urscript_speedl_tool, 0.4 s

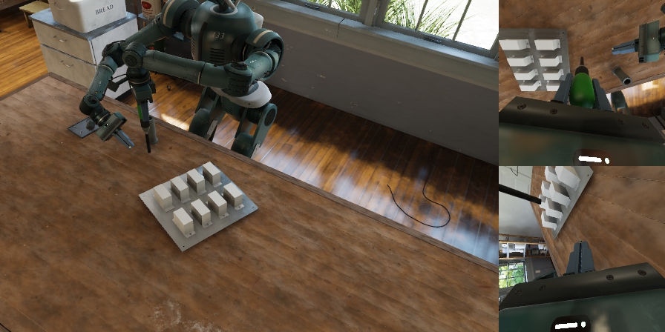R -394 1019 1177, 73 53 -43, -67 68 -30, 2. L -299 805 1088, 0 100 0, -42 0 91, 35. Base. Camera 1091, 4 68 73, 100 -5 0

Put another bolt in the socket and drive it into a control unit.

speedl(in_tool([0.117, -0.052, 0.141, 0.41, 0.60, -1.43]), a=5) # right
rq_move(255) # right
speedl(in_tool([0.000, 0.000, 0.000, 0.00, 0.00, 0.00]), a=5) # left
rq_move(254) # left
set_base([0.000, 0.000, 0.000])
